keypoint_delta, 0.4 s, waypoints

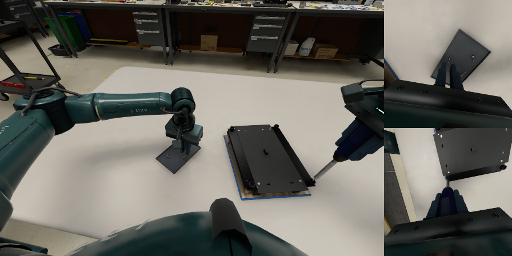R 348 278 214, -1 100 -1, -8 1 100, 29. L -24 457 346, 1 100 0, -93 1 38, 10. Base. Head 10 45. Camera 1254, 0 71 71, 100 0 0

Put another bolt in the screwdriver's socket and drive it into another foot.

R502511501498499529503499472 L500500500500500500500500500
